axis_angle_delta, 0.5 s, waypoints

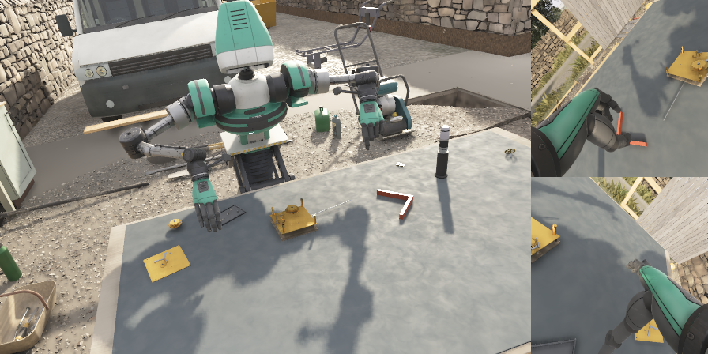R 513 -267 857, 0 0 -100, 100 0 0, 96, tips 15 -36 106, 21 130 107, 4 130 108, -13 131 104, -30 124 85. L 503 301 990, 0 0 -100, -94 34 0, 29, tips 15 -16 124, 15 -77 125, 6 -43 74, -10 -40 66, -21 -39 59. Base. Camera 1610 -281 1563, -87 16 -47, 26 96 -14

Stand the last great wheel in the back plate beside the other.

right position: -0.1 -0.1 0.0; rotation: 0.62 -0.79 0.01 0.1; thumb: 0.0 0.0 0.0; index: 0.0 0.0 0.0; middle: 0.0 0.0 0.0; ring: 0.0 0.0 0.0; little: 0.0 0.2 -0.1
left position: -0.2 -0.1 0.1; rotation: 0.63 -0.77 -0.05 0.1; gripper: 2.9; thumb: 0.0 0.0 0.0; middle: 0.0 0.0 0.0; ring: 0.0 0.0 0.0; little: 0.0 0.0 -0.1
base: -6.3 -5.2 0.0
